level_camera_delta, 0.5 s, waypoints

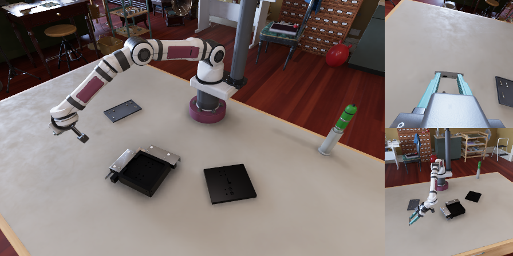R -483 579 607, -50 71 50, 62 -11 78, 39. Camera 652, 1 68 73, 100 -1 0

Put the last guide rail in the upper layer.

R559492471535450463462
